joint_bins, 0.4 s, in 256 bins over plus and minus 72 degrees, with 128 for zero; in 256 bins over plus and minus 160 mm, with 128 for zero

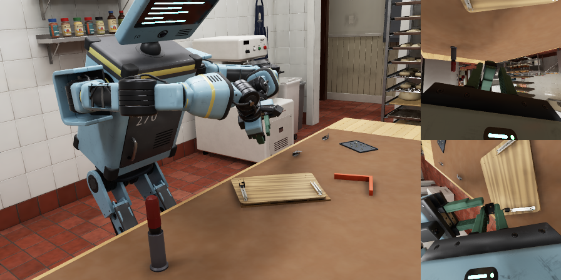R joints 121 13 -99 86 121 -52 28, 480 110 979, -15 60 -78, 51 -63 -58, 17. L joints 102 64 -83 134 57 -40 16, 469 127 988, 52 -63 -58, 84 49 21, 36. Torso joints 416. Base. Camera 1190 -922 1352, -64 71 -29, 75 65 -6

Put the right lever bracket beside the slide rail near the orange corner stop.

132 126 127 125 128 122 129 0 135 138 128 129 151 120 111 111 128 128 128 128
